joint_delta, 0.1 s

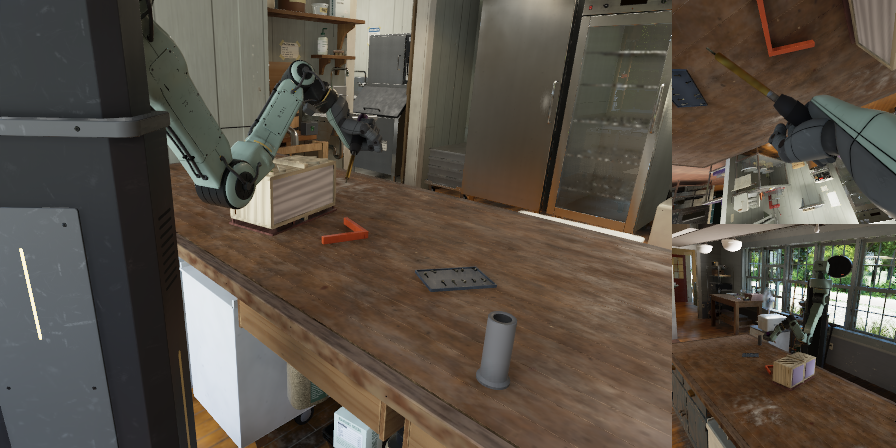R joints 30 29 104 -41 -92 -104, 507 -476 272, -28 -96 -8, 52 -8 -85, 0, tips 44 76 123, 27 49 79, 7 48 79, -13 44 72. Torso joints 582. Base. Camera -622 -312 425, 95 -3 -32, -3 -100 2

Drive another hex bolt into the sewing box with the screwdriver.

R454517517430485564500t499502499i501507492m501507491r499509494
